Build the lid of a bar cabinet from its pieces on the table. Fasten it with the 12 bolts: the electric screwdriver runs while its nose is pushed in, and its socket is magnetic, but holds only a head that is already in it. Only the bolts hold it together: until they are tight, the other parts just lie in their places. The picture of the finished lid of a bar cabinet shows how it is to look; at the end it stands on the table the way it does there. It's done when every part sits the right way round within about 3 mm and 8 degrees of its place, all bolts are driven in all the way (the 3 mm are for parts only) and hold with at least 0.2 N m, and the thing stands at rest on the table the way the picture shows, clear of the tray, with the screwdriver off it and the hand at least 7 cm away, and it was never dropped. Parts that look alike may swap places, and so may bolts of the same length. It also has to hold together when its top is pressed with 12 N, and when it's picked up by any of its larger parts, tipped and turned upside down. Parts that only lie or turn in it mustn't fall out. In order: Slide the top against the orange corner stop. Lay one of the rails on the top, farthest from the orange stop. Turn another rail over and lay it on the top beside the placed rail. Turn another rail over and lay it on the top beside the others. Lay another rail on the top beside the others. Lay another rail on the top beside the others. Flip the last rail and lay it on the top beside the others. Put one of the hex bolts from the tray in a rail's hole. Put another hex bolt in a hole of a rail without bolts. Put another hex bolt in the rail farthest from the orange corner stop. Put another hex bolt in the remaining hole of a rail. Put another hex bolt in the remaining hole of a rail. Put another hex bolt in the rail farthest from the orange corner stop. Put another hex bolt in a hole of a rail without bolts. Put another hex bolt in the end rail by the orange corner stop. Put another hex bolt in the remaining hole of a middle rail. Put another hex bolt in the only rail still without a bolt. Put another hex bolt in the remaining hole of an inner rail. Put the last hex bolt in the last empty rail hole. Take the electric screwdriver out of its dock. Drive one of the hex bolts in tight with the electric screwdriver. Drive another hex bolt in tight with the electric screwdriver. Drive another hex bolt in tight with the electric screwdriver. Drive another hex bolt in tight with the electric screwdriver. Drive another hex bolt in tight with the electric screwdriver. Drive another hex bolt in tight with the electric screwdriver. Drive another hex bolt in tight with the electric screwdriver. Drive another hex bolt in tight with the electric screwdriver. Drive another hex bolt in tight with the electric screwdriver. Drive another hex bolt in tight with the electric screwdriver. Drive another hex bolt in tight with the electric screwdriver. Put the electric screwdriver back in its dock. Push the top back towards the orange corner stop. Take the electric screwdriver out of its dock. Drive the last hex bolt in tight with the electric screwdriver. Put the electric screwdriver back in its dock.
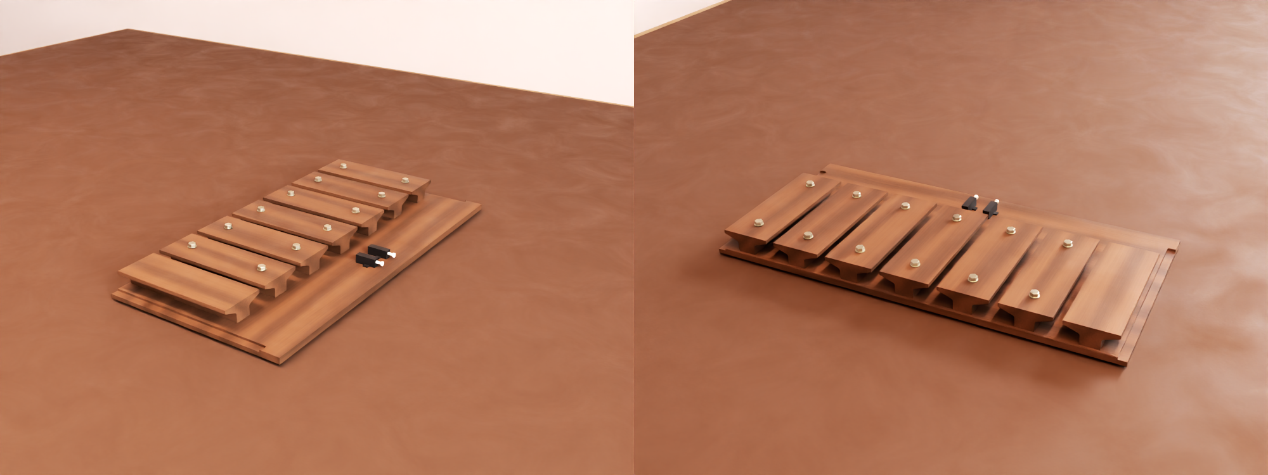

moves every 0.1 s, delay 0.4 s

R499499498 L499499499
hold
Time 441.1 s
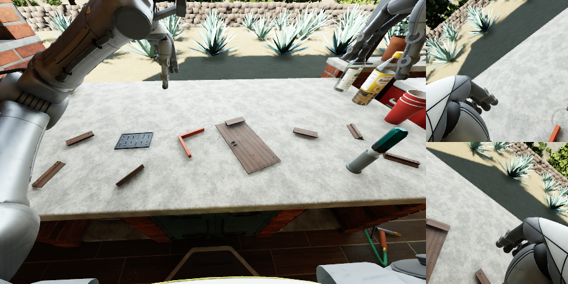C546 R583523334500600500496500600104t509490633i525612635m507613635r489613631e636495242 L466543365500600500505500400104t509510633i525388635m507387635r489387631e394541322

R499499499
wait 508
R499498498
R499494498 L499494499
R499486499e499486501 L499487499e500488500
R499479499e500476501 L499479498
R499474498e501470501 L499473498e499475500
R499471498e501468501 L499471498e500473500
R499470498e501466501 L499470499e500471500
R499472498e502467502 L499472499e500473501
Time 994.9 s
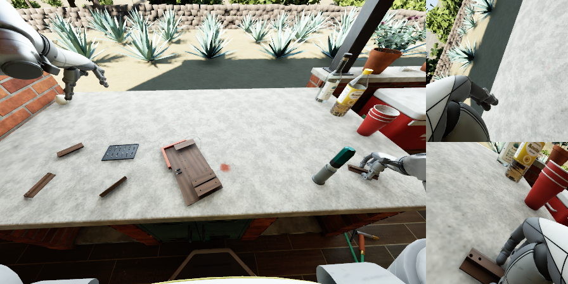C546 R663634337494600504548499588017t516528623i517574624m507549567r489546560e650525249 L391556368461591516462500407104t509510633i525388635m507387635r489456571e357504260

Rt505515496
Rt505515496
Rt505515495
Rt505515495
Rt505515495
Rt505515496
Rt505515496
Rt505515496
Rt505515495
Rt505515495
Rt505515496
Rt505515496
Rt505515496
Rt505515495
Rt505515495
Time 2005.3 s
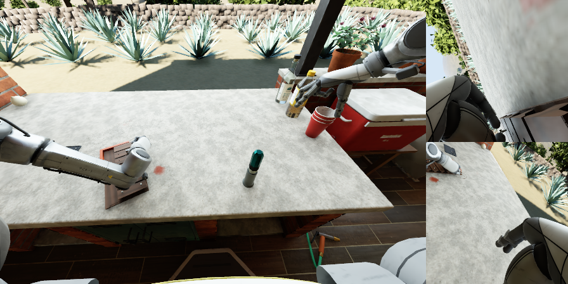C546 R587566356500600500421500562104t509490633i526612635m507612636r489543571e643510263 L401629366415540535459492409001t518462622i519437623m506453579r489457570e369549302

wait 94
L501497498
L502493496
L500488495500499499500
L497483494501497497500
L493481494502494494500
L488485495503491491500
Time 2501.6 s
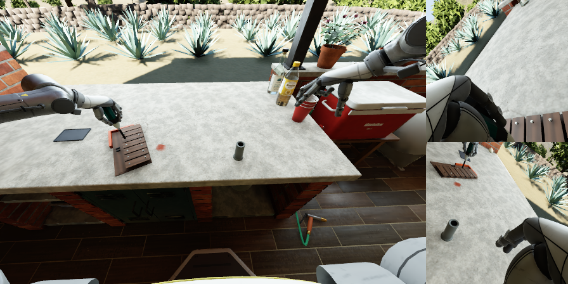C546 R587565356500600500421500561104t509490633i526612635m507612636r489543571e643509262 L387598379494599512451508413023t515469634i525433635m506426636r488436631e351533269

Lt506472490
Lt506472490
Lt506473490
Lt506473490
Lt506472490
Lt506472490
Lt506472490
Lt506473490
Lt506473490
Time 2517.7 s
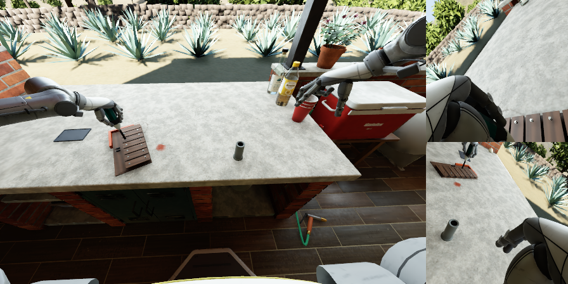C546 R587565356500600500421500562104t509490633i526612635m507612636r489543571e643509263 L387600380494599513451508413023t516468633i525433635m506426636r488436631e350534270

Lt504473490
Lt504473490
Lt504473490
L499504498t504473490
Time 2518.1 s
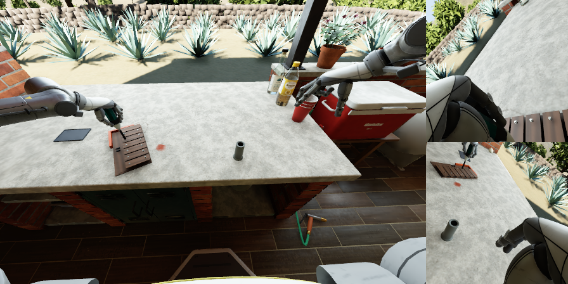C546 R587565356500600500421500562104t509490633i526612635m507612636r489543571e643509263 L387600380494599513451508413023t516468633i525433635m506426636r488436631e350534270

L499505498t504473490
L499505498t504473490
Lt504473490
Lt504473490
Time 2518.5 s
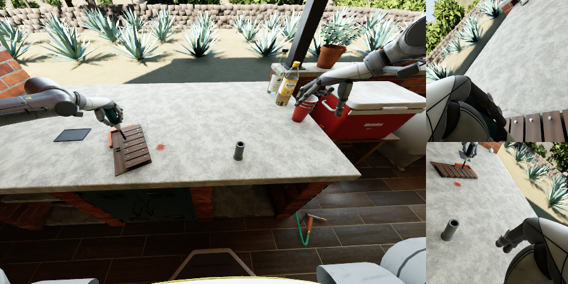C546 R587565356500600500421500561104t509490633i526612635m507612636r489543571e643509263 L387600380494599513451508413023t516468633i525433635m506426636r488436631e350534270

L500504499t504473490
L500504499499500499500t504473490
L499504498t504473490
L499504498t504473490
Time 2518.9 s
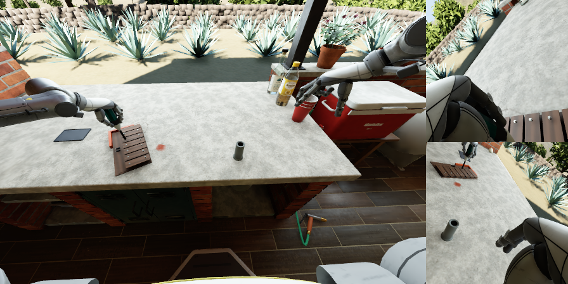C546 R587565356500600500421500562104t509490633i526612635m507612636r489543571e643509263 L387601380494599513451508413023t516468633i525433635m506426636r488436631e350535270

L499505498t504473490
Lt504473490
Lt504473490
Lt504473490
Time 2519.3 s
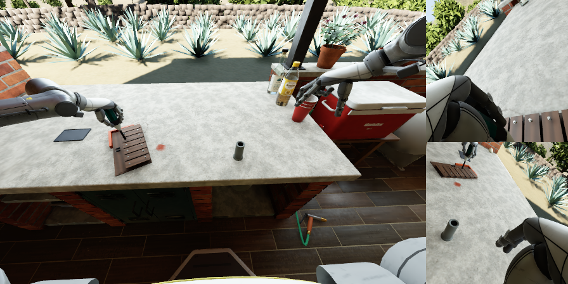C546 R587565356500600500421500562104t509490633i526612635m507612636r489543571e643509263 L387601380495599512451508413023t516468633i525433635m506426636r488436631e350535270

Lt504473490
Lt504473490
L499504498499500499500t504473490
L499505499t504473490
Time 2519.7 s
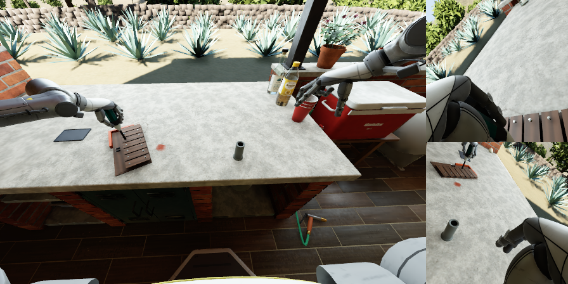C546 R587565356500600500421500562104t509490633i526612635m507612636r489543571e643509263 L387601380495599512451508413023t516468633i525433635m506426636r488436631e350535270

Lt504473490
Lt504473490
L499505498t504473490
Lt504473490
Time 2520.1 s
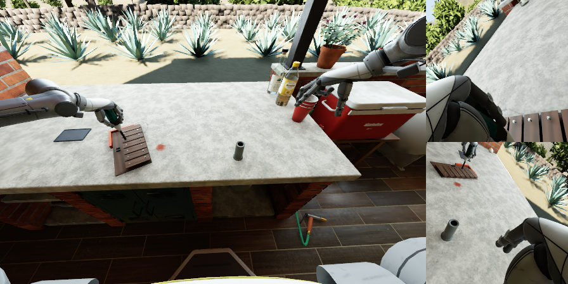C546 R587565356500600500421500562104t509490633i526612635m507612636r489543571e643509263 L387601380495599512451508413023t516468633i525433635m506426636r488436631e350535270

Lt504473490
Lt504473490
Lt504474491r501502500
Lt504474491
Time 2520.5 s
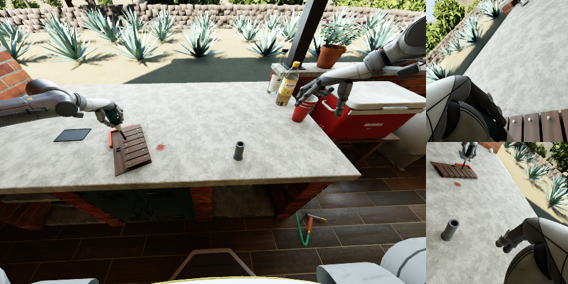C546 R587565356500600500421500562104t509490633i526612635m507612636r489543571e643509263 L386601380495599512451508413023t516468633i525433635m506426636r488436631e350535271

Lt504474490
Lt504473490r500503499
Lt504473490
Lt504474490
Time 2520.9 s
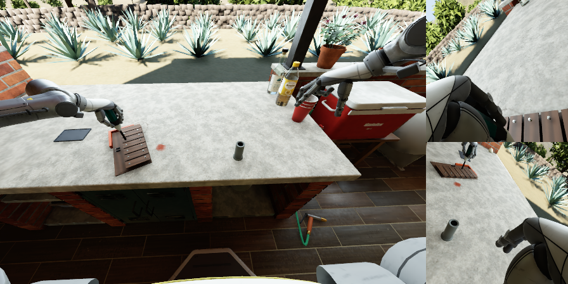C546 R587565356500600500421500562104t509490633i526612635m507612636r489543571e643509263 L386601380495599512451508413023t516468633i525433635m506426636r488435631e350535271

Lt504474490
Lt504474490
Lt504474491
Lt504474491
Lt504474491
Lt504474491
Lt503474490
Lt503473490
Lt503473490
L499503498t503474491
L499500498t503474491
L498497500498500499500t503474491
L496498504495500498500t503474490
L495499508491500496500t503473490
L493500514487500494500t503473490e513503530
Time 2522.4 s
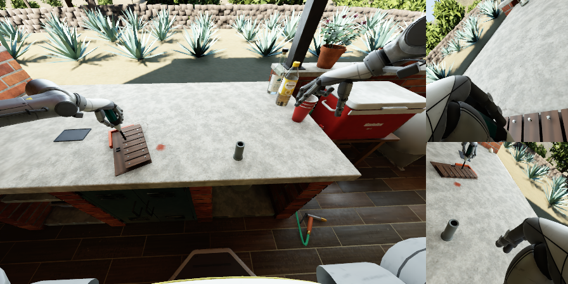C546 R587565356500600500421500562104t509490633i526612635m507612636r489543571e643509263 L386601380495599512451508413023t516468633i525433635m506426636r488436631e350535270

L491501518485500493500t503473490
L491503519484500492500t503473490
L492504517485500493500t503473490
L494503513488500495500t503473490
